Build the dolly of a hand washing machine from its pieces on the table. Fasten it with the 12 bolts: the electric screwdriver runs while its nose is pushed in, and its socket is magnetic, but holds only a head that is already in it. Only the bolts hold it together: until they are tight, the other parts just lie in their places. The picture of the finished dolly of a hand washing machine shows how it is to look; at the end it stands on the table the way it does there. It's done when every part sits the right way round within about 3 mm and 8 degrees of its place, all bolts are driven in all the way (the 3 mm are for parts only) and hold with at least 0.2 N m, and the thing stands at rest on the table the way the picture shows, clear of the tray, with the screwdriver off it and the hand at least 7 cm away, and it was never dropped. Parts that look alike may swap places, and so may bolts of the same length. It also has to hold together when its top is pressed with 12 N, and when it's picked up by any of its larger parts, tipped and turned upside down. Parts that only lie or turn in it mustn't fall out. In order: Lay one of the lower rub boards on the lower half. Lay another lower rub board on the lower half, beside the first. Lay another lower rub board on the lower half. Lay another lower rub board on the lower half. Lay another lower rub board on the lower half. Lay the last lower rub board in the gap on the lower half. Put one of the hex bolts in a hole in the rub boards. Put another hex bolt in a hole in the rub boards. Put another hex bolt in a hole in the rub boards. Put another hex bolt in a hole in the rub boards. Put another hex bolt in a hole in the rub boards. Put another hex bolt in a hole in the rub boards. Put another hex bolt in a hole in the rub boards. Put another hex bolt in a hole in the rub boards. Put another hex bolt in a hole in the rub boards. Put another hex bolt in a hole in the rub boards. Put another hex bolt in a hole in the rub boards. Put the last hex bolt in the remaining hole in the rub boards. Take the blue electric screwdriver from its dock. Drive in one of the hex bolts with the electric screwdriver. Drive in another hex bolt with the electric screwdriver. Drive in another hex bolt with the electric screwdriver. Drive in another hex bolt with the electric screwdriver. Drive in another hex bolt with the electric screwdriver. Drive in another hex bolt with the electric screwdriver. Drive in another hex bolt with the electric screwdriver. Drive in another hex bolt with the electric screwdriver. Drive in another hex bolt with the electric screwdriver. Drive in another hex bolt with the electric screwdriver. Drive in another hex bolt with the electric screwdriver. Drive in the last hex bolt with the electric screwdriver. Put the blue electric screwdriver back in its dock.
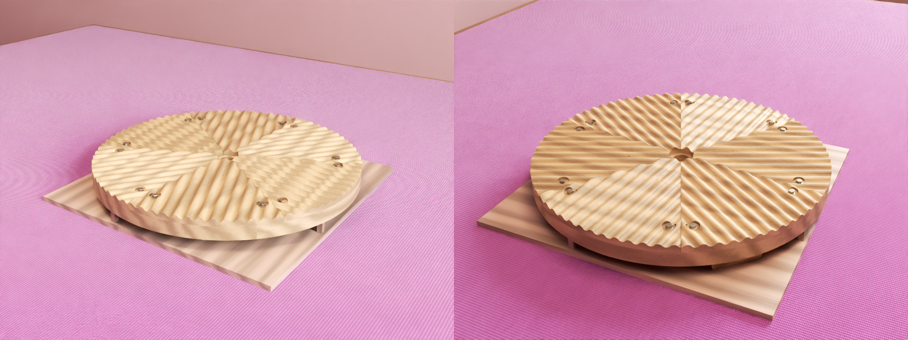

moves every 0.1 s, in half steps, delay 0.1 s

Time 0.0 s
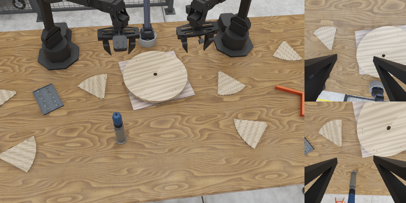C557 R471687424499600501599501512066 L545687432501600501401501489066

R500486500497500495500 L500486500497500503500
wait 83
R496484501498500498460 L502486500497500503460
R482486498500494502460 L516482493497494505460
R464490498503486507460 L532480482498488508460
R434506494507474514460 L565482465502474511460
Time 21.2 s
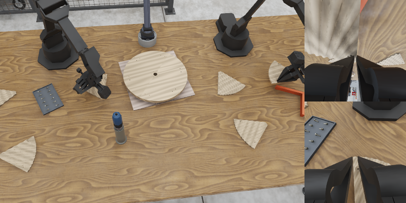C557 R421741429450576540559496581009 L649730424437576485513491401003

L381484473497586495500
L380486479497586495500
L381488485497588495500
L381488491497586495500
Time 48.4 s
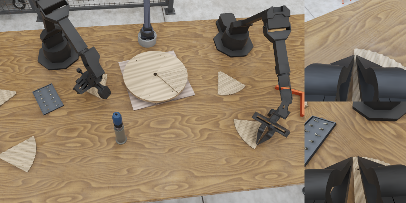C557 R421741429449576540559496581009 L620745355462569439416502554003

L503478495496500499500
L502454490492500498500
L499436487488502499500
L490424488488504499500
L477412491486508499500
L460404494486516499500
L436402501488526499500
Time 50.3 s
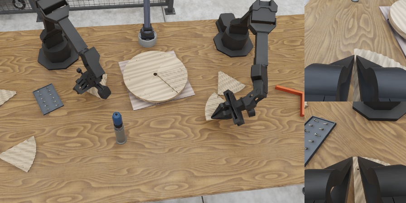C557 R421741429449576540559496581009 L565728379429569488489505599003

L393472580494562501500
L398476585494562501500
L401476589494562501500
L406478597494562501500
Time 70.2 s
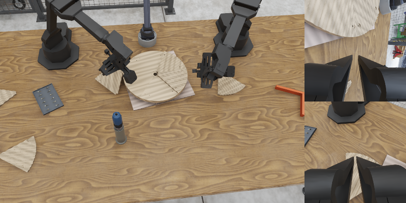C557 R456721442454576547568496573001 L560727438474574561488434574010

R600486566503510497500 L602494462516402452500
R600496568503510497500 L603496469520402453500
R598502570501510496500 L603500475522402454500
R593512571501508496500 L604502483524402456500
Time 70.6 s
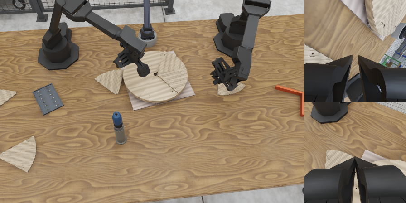C557 R470721451457575550572496569000 L575729433464575555440436548010

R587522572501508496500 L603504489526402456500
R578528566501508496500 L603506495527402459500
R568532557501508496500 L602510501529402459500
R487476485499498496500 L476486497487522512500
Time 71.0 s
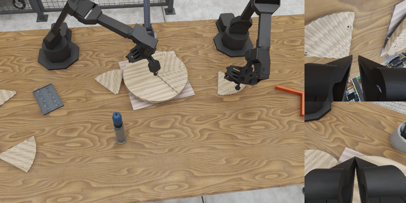C557 R483726463459574553576496565000 L593733432454577545412455487010

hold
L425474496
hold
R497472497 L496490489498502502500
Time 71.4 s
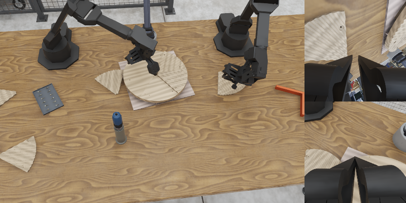C557 R479725459458574552575496566000 L586731432458576549417446512010

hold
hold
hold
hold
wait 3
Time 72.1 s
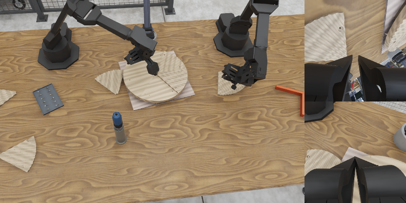C557 R479725459457574552575496566000 L586731432458576549417446512010

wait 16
R500470500496496491514 L501488494498498500500
R496458499492488482510 L512478492499490496500
R488446499485474472500 L527468489502476492500
R479444493480452461500 L552470486508452481500
R470454487473430453500 L572476489516432473500
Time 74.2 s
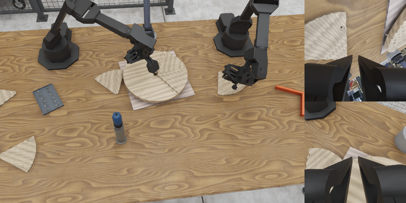C557 R478723458458577549571495570010 L587731432457576549415448507010

R466468476470412451500 L588494498525414467500
R466478466467402454500 L594514508530408465500
R472486459468396460500 L595532516534406466500
R479490457468392467500 L587546523535412469500
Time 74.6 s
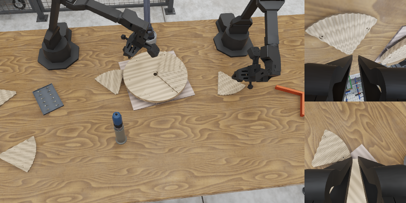C557 R472720455464592515524493597010 L602732431451577540416469456010

R486490458469388473500 L569544521528428475500
R496488460470386477500 L550536517520448482500
R503488466471386482500 L529522510510472490500
R511490470470386486500
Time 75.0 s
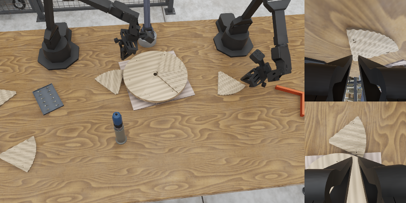C557 R470722450474596486469505595010 L612738434447578533436488424010

R517492477471386492500 L504504501
R521492486470386496500 L502502500500498498500
R525492497469386500500 L500500500
R525490505469386502500
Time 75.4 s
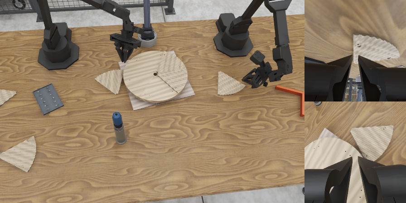C557 R472724446497592461414518548010 L614740435447579532440491421010

R529492516469384504500
R530494525468386506500
R527498534468390506500
R524502540468398506500 L500498500
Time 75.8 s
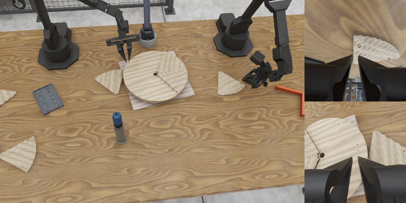C557 R475725447518586452402516492010 L614740435447579532440492421010

R518502539472416504500
R513498533479436502500
R510492521488462499500
R508488512
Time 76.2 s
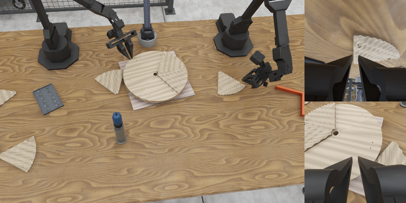C557 R478728454538580454419504441010 L614740435447579532440492421010

hold
hold
hold
R504484501
hold
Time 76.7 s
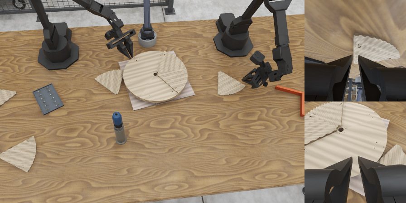C557 R478729455539580455422503437010 L614740435447579532440492421010

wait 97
R503480495501504494500
R500472482504518493500
R489466463510538492500
R475466444516566493500
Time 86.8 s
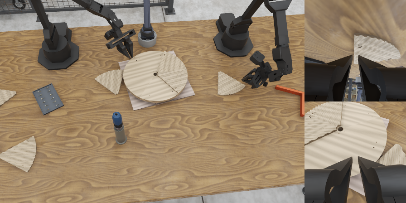C557 R477728454538581454420504441010 L614740435447579532440492421010

R461470432522586494500
R449476430526600495500
R442484435528608496500
R439490442525610497500
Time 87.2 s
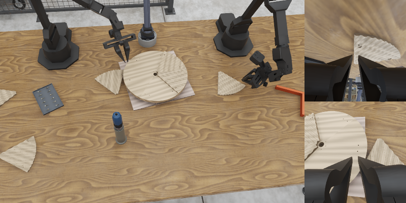C557 R470726444517586451402510484010 L614740435447579532440492421010

R437492452523612497500
R437496460520612500500
R439498471518612502500
R441502477518612504500
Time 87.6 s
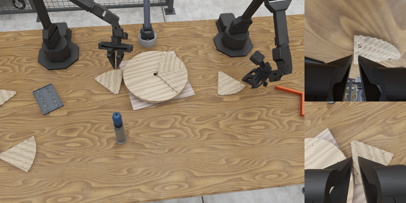C557 R459726436488592461412509547010 L614740435447579532440492421010

R444504484517612508500
R449506491514612509500
R454508496514612513500
R461510502515610515500
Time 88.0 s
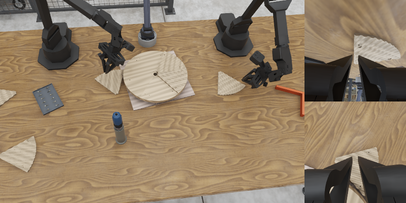C557 R450728434468593481451501587010 L614740435447579532440492421010

R466514505514610519500
R472518508515610524500
R480524508517606526500
R486532507518602528500
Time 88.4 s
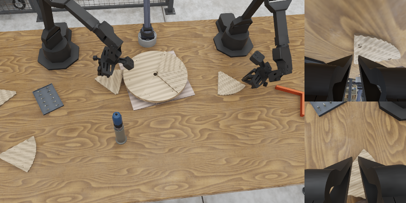C557 R443732435455588517520491598010 L614740435447579532440492421010

R491534504517588526500
R496530501513570523500
R500522498509546514500
R504510499507526508500
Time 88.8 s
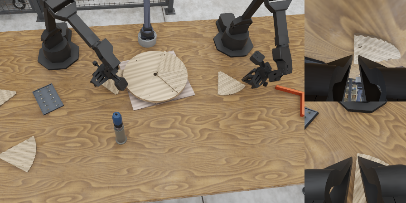C557 R440738436457578546565491576010 L614740435447579532440492421010

hold
hold
hold
hold
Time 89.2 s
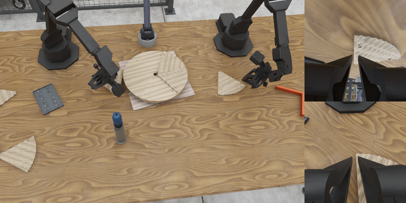C557 R440739436459575551570491571010 L614740435447579532440492421010

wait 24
R505496497
R502502500
R502508502498500500500
R503518503
R503524503
R503524503
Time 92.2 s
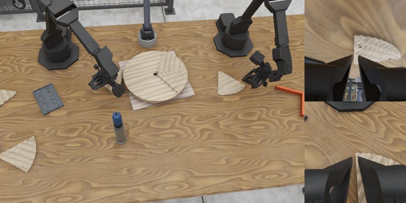C557 R440742437459575551570491571010 L614740435447579532440492421010

R502520500
R502516500
R502512500
R502508500
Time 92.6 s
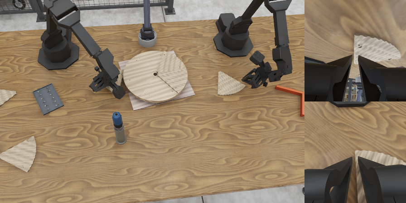C557 R441745437458575551570491571010 L614740435447579532440492421010

R502506500
hold
R500502500
hold
R500502500498500500503
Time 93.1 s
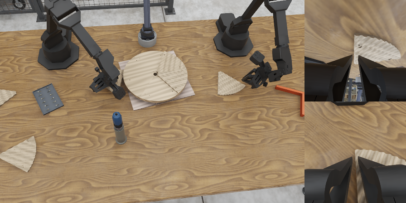C557 R441745437458575551570491571010 L614740435447579532440492421010

hold
R502502502498500500495
hold
R500502500498500500500
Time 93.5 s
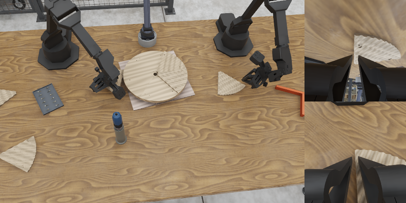C557 R441745437458575551570491571007 L614740435447579532440492421010

hold
R498502498498502500494
hold
hold
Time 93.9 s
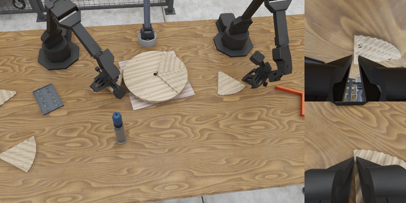C557 R441745437458575551570491571004 L614740435447579532440492421010

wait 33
R497494495497500497500
R495486495495500495500
R493480494
R489474496497500497500
R491466494
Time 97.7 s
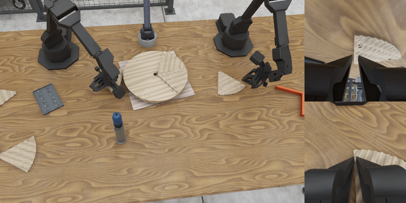C557 R440745437459576551570491571003 L614740435447579532440492421010

R493460496
R497458493497498495500
R504458493
R506460491495498493500
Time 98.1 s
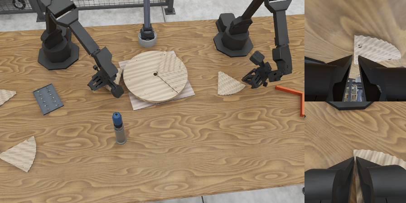C557 R439742437458575551570491571003 L614740435447579532440492421010

R508464490
hold
R508476491
hold
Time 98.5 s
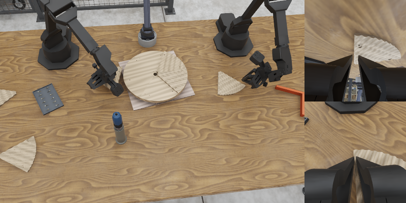C557 R439740437458576550570491571003 L614740435447579532440492421010

hold
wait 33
R506478493
R506474493
R506468493
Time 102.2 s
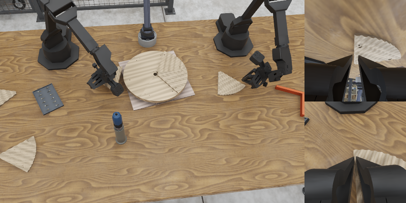C557 R439739437458576550570491571003 L614740435447579532440492421010

R506460493
R507450495
R509442498
R516436499
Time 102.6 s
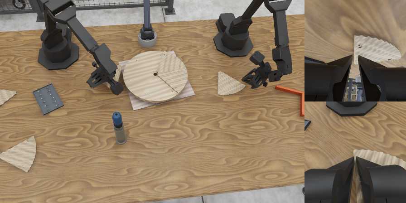C557 R439736437458576550570491571003 L614740435447579532440492421010

R526434503
R539440510497502495500
R550450517498502498500
R563458522500504498500
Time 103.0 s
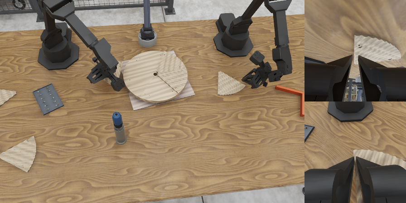C557 R441730438458576550570491571003 L614740435447579532440492421010

R572464526500504498500
R575472530500504500500
R576474535500504500500
R576478537500504498500
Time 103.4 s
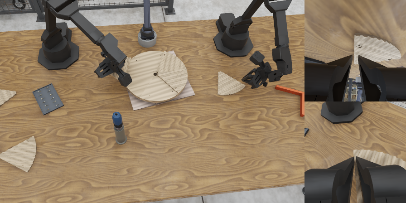C557 R450725442459575552572492569003 L614740435447579532440492421010

R576482539500504498500
R575486540500506498500
R575488542
R574492546500504498500
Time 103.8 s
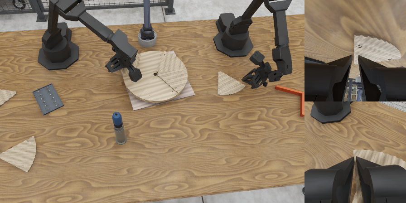C557 R463723448460575553575493566003 L614740435447579532440492421010

R574494548500504498500
R571498550498504498500
R571500550498506498500
R569504549
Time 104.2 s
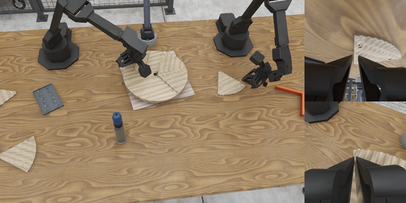C557 R474724456461575554577494564003 L614740435447579532440492421010

R567510549501506496500
R562512546501504496500
R555512540499504496500
R544510532
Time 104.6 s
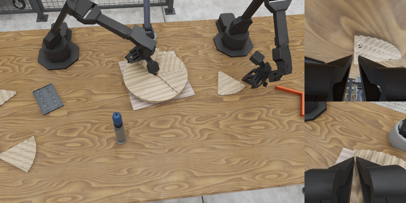C557 R483727464462574555579495562003 L614740435447579532440492421010

R534506524499502496500
R523500515
hold
hold
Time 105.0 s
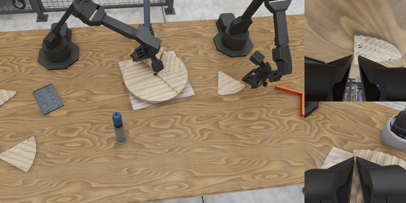C557 R487729467462574555579495561003 L614740435447579532440492421010

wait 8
R506492501
R504498501501502496500
R502504502
R502510502502502498500
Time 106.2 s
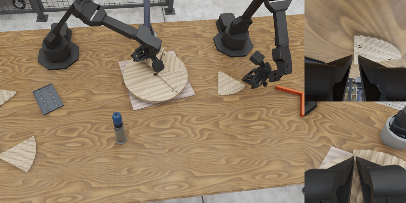C557 R487730468463574555579495561003 L614740435447579532440492421010

R502512500
R504512501
R504508499
R509502496501502496500
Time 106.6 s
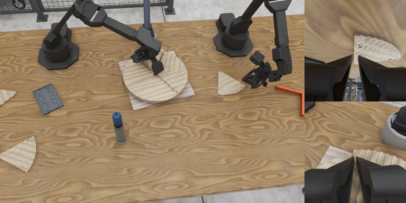C557 R487732468462574556580495560003 L614740435447579532440492421010

R511496496
R511494496499500494500
R511494496499500494500
R506498499499500496500
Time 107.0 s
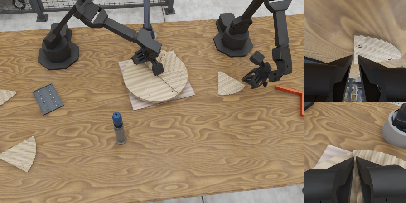C557 R488734468463574556580495560003 L614740435447579532440492421010

R502500498500500498500
R502500500
R500500500
hold
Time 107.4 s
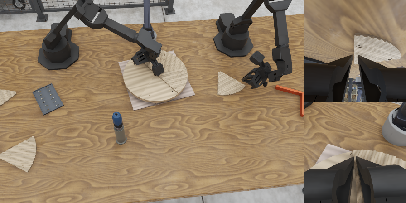C557 R488735468463574556580495560003 L614740435447579532440492421010

R502498498
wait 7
R502496498498500498514
R502496498498500498505
hold
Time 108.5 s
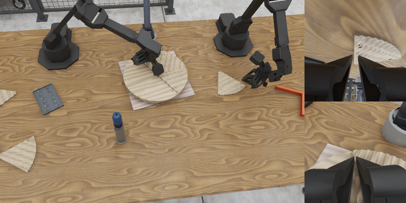C557 R488735468463574556580495560005 L614740435447579532440492421010

hold
R504490501499500496500
R506472499497500493500
R508454500498500491500
R508440500
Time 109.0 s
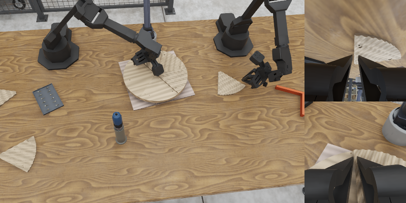C557 R488735468463574556580495559007 L614740435447579532440492421010

R508430500
R508430500
R508438500498498489500
hold
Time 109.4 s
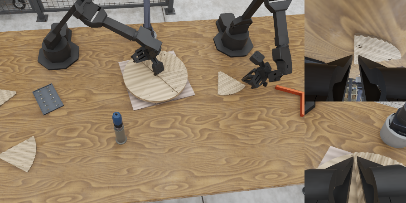C557 R488730467463574556580495560007 L614740435447579532440492421010

hold
R506462501
hold
hold
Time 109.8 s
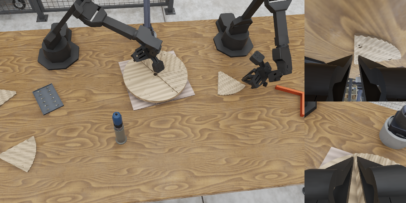C557 R488729467462574556580495560007 L614740435447579532440492421010

hold
hold
hold
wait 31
R506468501
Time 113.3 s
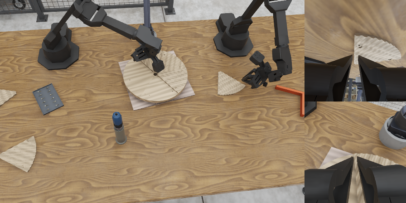C557 R488729467463574556580495560007 L614740435447579532440492421010

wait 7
R499468496498502491504
R484466486498504491500
R462460467498508491500
R438452444498514491500
R418446423495520493500
